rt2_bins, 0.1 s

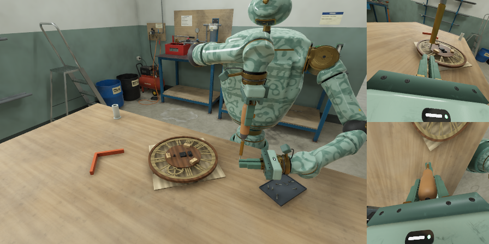R 530 58 286, 0 1 -100, -92 -40 0, 35. L 526 68 100, 35 -93 -10, -94 -35 -1, 6. Base. Camera 1099 160 578, -75 -45 -49, -51 86 -1

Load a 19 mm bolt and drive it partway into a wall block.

0 128 126 129 128 128 128 199 127 130 128 129 128 128 228 128 128 128
